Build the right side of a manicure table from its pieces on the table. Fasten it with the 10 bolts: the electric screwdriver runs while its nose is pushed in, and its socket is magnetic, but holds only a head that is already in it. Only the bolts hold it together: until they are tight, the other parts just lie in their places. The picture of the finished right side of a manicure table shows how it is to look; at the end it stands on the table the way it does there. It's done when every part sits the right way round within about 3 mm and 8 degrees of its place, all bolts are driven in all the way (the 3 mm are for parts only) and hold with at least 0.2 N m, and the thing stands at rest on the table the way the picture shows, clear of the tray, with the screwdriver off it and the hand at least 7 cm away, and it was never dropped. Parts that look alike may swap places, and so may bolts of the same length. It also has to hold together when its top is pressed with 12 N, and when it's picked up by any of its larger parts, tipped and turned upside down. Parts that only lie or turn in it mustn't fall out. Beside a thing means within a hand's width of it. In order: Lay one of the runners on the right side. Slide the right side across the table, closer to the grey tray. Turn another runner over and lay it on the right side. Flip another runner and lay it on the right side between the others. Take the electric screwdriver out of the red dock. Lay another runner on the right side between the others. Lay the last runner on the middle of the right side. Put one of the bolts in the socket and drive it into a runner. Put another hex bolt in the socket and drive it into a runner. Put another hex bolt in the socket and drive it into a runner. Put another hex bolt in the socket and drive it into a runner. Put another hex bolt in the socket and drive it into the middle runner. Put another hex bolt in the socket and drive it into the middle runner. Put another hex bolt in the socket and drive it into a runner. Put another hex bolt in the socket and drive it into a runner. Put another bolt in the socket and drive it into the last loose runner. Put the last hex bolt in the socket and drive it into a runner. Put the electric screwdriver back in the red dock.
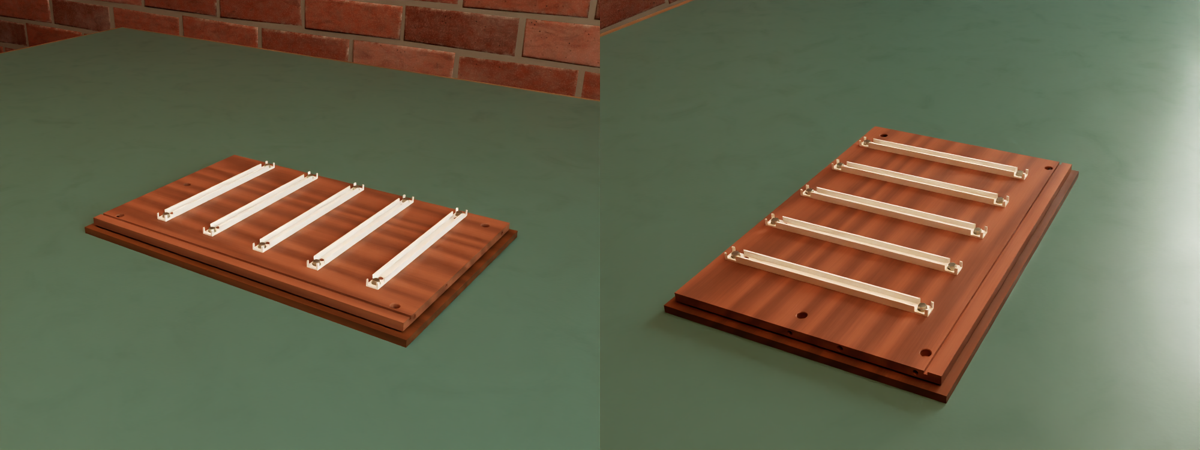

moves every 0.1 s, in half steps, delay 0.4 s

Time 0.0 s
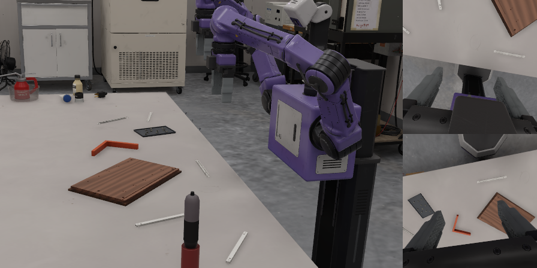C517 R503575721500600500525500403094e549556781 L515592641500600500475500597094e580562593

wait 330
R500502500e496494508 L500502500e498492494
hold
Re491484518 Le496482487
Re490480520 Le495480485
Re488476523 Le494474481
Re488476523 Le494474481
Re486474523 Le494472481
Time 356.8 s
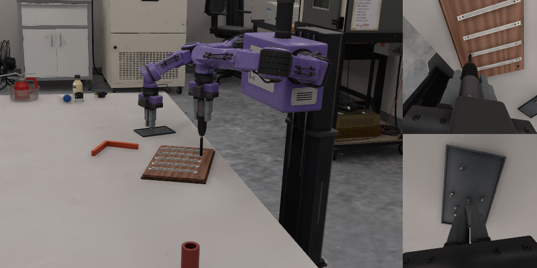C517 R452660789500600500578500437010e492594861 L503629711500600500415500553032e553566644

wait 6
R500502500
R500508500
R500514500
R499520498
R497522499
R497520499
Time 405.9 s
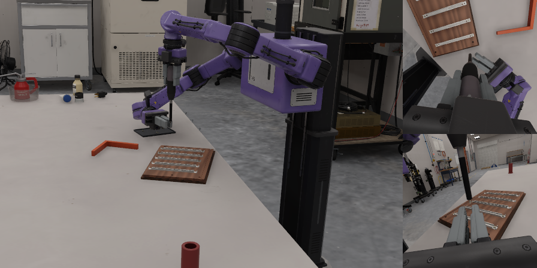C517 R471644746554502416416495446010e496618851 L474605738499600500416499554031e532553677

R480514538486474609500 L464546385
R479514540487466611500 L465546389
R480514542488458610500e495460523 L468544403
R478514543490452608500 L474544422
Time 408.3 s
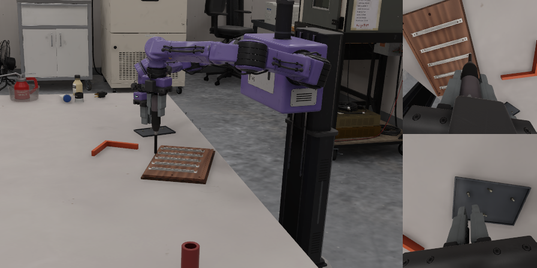C517 R447657788502600498561500579010e493602859 L463623701500600500416500554031e537563661

hold
hold
hold
hold
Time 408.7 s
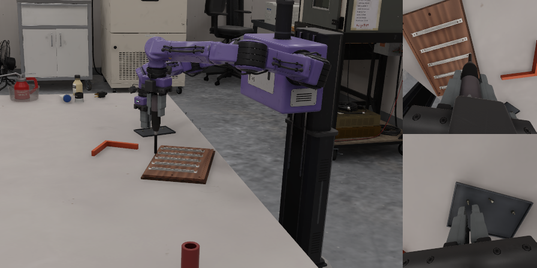C517 R447661790500600501557500582010e493604859 L463623701500600500416500554031e537563661

hold
hold
R500500500
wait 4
L503498501
L503502503
R502500499 L506506505
R502504499500502500500 L506510505
R501510497500504500500 L506510505
R501518497499508498500 L503510503
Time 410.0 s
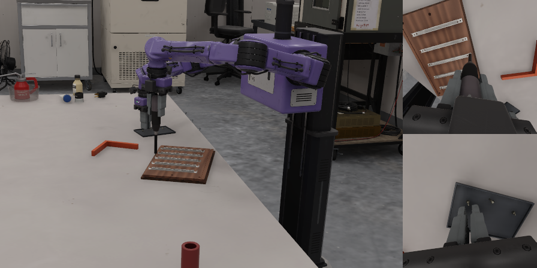C517 R447661790500600501557500582010e493604859 L464624702500600500416500554031e537563661

R501522497499508498500 L503508501
R502520499 L501508502
R500514500498504501500
R500508500 L500504500
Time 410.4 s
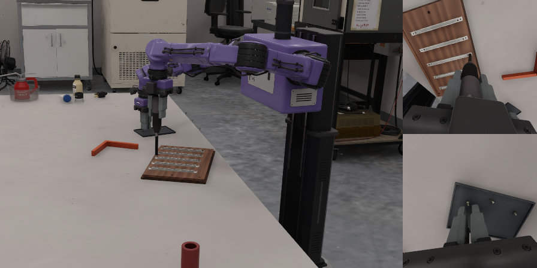C517 R447663789500600501559500581010e493605859 L464626702500600500416500554031e537564660

R500504500 L500500500
hold
hold
hold
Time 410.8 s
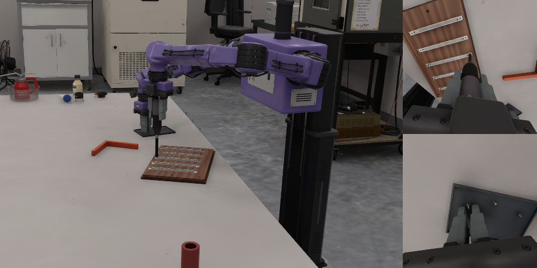C517 R447666789500600500561500579010e494605859 L464627702500600500416500554031e537565660

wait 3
R502502499500500500497
R502502499500500500509
R500502500500500500497
R500502500500500500497
hold
R500502500500500500497
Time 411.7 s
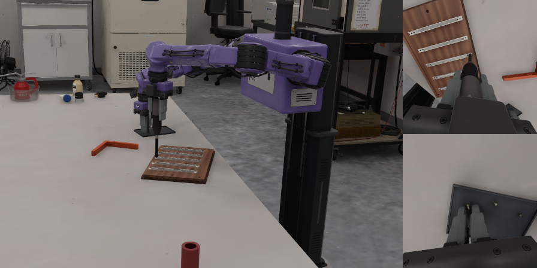C517 R447666789500600500561500579006e494605859 L464627703500600500416500554031e537565660

hold
hold
R500502500500500500509
hold
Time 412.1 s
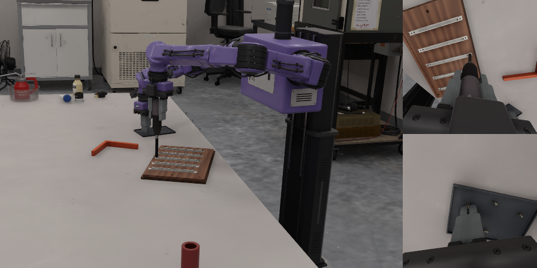C517 R447666789500600500561500579003e494605858 L464627702500600500416500554031e537565660

hold
hold
hold
hold
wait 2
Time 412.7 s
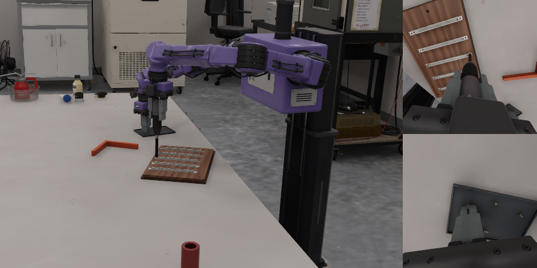C517 R447666789500600500561500579002e494605858 L464627702500600500416500554031e537565660

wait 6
R501496502 L500500500
R501486502 L500502500
R502470499499504498500e501494502 L500506500
R505454494499508498500 L500510500
R510454484494526495500 L500516500
R514466472491546490500 L500520500
R521482460486570483500e494498495 L500518500
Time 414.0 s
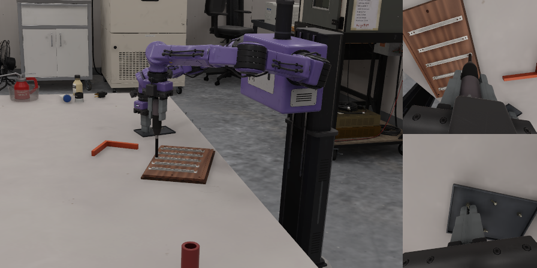C517 R447664789500600500562500579003e494605859 L464627702500600500416500554031e537565660

R526494448483590478500 L500516500
R529498439483604472500
R530500434483610466500e495506491
R532500434486610461500
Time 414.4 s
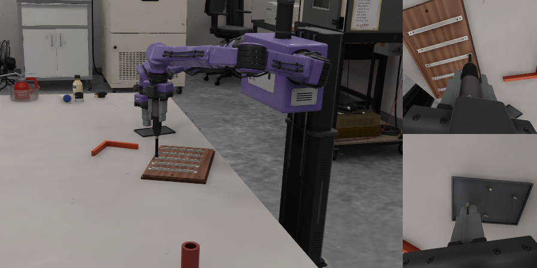C517 R450657785504600495578500563003e493603858 L464628703499600500416500554031e536565660

R532500434488610455500e497510490
R534498433493608452500
R533498431494606447500e496510489
R532498434497604442500
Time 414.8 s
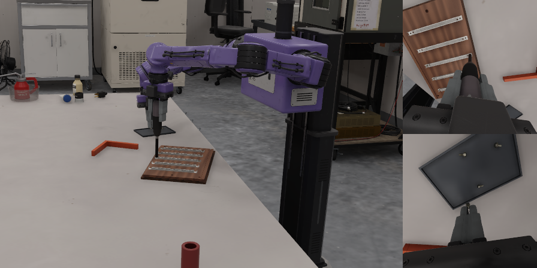C517 R455657775514597479599487507003e492604857 L464628703499600500416500554031e536566660

R532498435500602439500e499512490
R531498438503600434500 Le499516498
R530498436506598431500
R531498438506594427500
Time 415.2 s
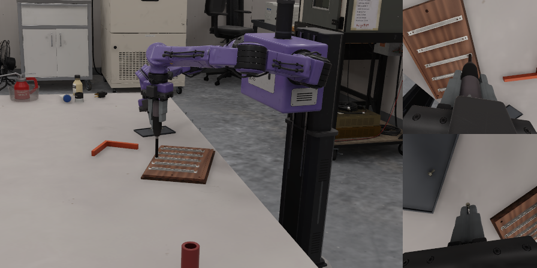C517 R461657764523590464577460450003e491605855 L464628703499600500416500554031e536565660

R531494438510590424500
R531494438510586419500
R529492439514584416500e499510484
R530492440515578414500
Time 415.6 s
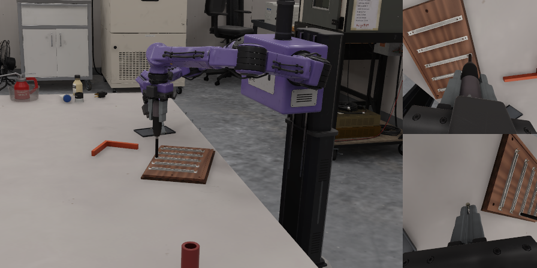C517 R467656753532581450518443419003e490607853 L464629703499600499416500554031e537567660

R530494440517574413500
R529502445517564419500e498516480
R525512452515552428500
R518524465511536448500
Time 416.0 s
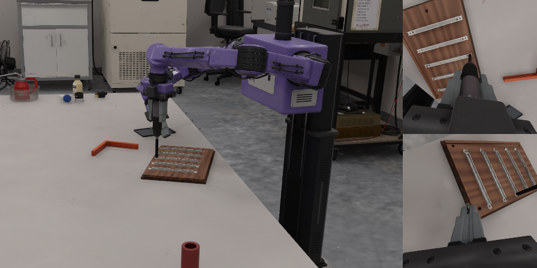C517 R472655743540567438452458423003e489608850 L464629703499600500416500554031e536566660

R510532478506522467500
R505528488503510484500
R500518494502504493500 L500512500
hold
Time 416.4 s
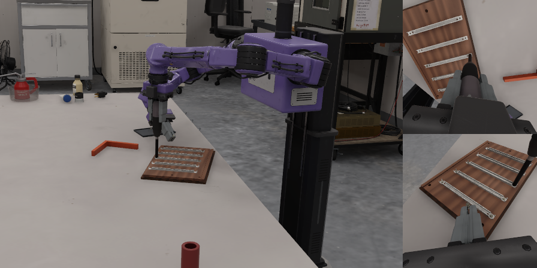C517 R477656735545555430419493442003e489611847 L464629703499600500416500554031e536566660

hold
hold
hold
hold
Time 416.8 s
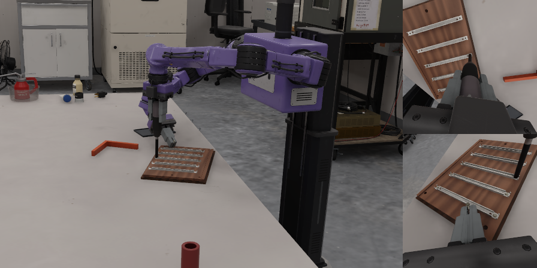C517 R477660733545553428416500446003e489613845 L464629703499600500416500554031e536566660

hold
hold
hold
hold
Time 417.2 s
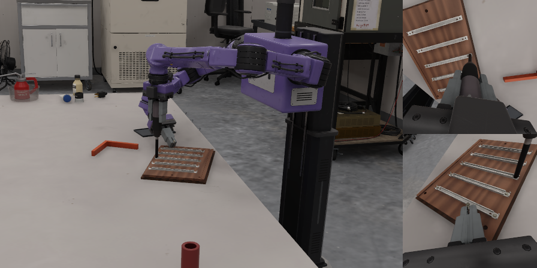C517 R477660733545553429416500446003e489613845 L464629703499600500416500554031e536566660

hold
hold
hold
hold
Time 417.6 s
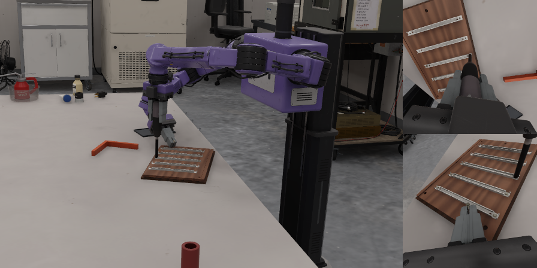C517 R477660733545553429416500446003e489613845 L464629703499600500416500554032e536566660

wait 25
L499506498502498499500
L499502498502496499500
L497496499502494499500
L497492499500494500500
L497488499
L499482498500498500500
L502468506
R500500500 L505454517
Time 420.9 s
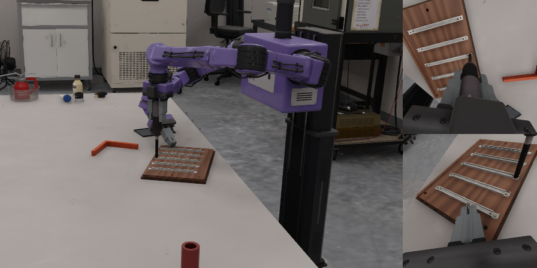C517 R477660733546553429416500446003e489613845 L464628703500600500414500551032e536566660

R499492503497500499500 L513444540
R498476507495500497500 L517438562500502500500
R491456518487500492500e508498520 L522434583
R487438531477500486500 L529432600500504500500
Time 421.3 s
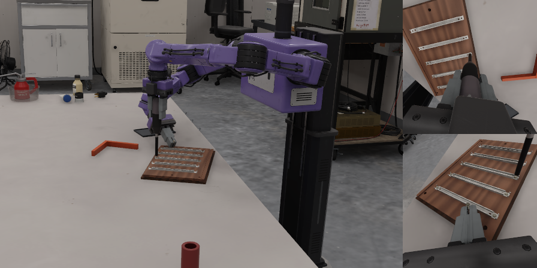C517 R477660733546553429416500446002e489613845 L464624703500600500414500551032e537564661

R482432541469500482500 L530430608
R482430543466500479500 L528428611500504500500
R486444536472500484500 L525430605
R491464524480500490500 L524434597
